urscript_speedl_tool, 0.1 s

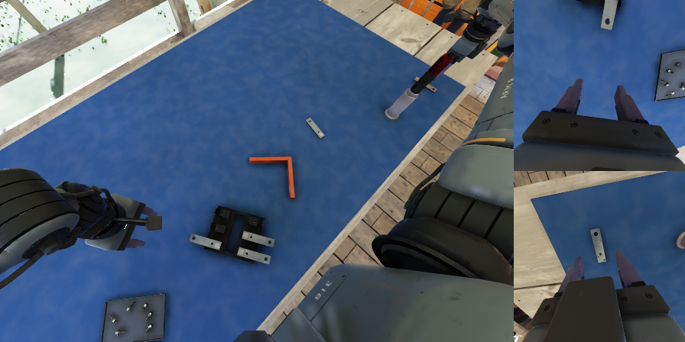R 634 534 585, 0 100 0, -70 0 -71, 60. L -270 500 51, 0 100 0, -26 0 -97, 60. Base. Head -43 69. Camera 603, 0 93 36, 100 0 0

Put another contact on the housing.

speedl(in_tool([0.094, -0.004, 0.102, 0.03, 0.03, -0.03]), a=5) # right
rq_move(152) # right
speedl(in_tool([0.000, 0.000, 0.000, 0.00, 0.00, 0.00]), a=5) # left
rq_move(93) # left
set_base([0.000, 0.000, 0.00])
set_head([0.00, 0.00])
